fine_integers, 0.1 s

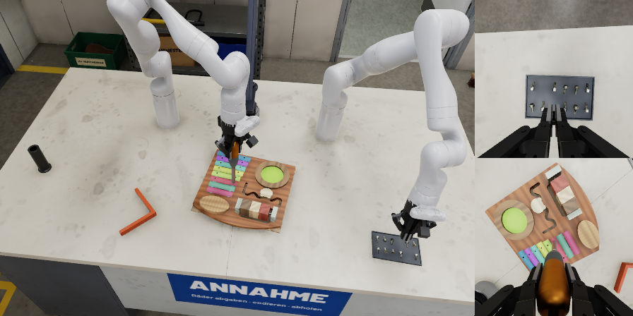R 373 -15 201, 0 0 -100, 76 -65 0, 34. L 549 541 77, 19 -1 -98, -5 -100 0, 4. Camera 1191 87 1103, -65 -7 -75, -11 99 0
37314,-1488,20138,28486,13218,28,3435,54903,54087,7679,31257,-765,2974,384

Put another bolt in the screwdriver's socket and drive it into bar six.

37308,-1524,19801,28489,13203,2,0,54083,53282,7777,31142,-535,2507,2
